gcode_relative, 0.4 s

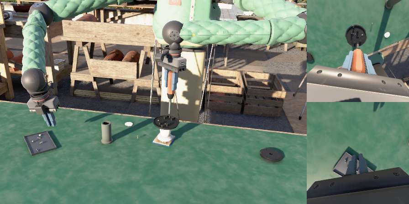R 776 -460 59, -20 11 -97, -6 99 12, 9. L 668 16 235, 0 0 -100, -64 -77 0, 29. Base. Camera 1753 144 668, -89 -16 -42, -19 98 3

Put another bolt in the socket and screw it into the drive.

T1 G91 G1 X9.8 Y-39.7 Z-19.6 A-5.6 B7.5 C-3.0 S9.3
T2 G91 G1 X0.0 Y0.0 Z0.0 A0.0 B0.0 C0.0 S0.0
